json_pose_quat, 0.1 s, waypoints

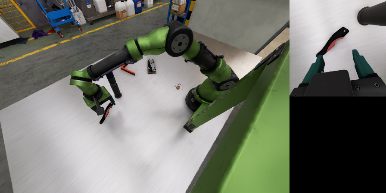R 331 437 78, 2 -4 -100, -9 -100 4, 70. Camera 29 451 532, 38 -38 -84, -70 -71 0
{"arm": {"position": [0.331, 0.437, 0.078], "rotation": [0.021, 0.999, -0.043, 0.011], "gripper": 0.070}}

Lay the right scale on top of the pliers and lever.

{"arm": {"position": [0.337, 0.437, 0.076], "rotation": [0.054, 0.988, 0.144, 0.021], "gripper": 0.033}}
